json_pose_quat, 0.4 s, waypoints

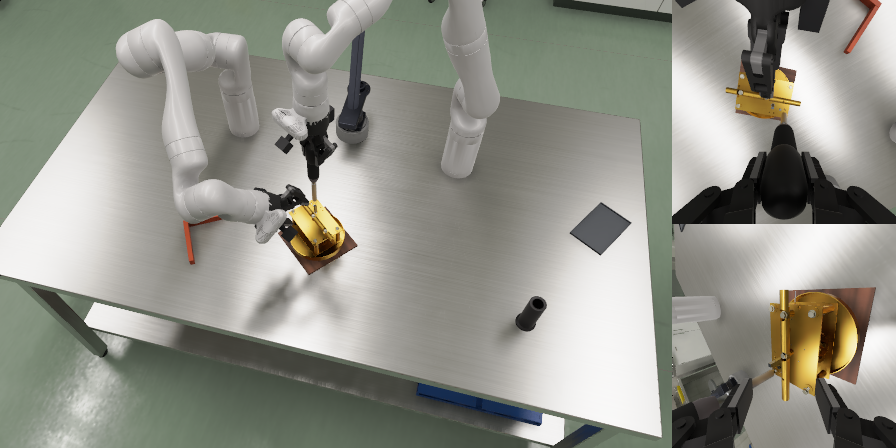R 436 -42 159, -55 37 -75, 56 -50 -66, 60. L 353 -11 292, -5 -4 -100, -50 -87 6, 34. Camera 1139 258 1235, -54 -15 -83, -25 97 -1
{"right": {"position": [0.436, -0.042, 0.159], "rotation": [0.306, -0.846, -0.396, 0.183], "gripper": 0.060}, "left": {"position": [0.353, -0.011, 0.292], "rotation": [0.025, 0.966, -0.258, -0.020], "gripper": 0.034}}

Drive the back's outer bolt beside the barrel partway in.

{"left": {"position": [0.354, -0.011, 0.290], "rotation": [0.022, 0.990, -0.139, -0.026], "gripper": 0.024}}
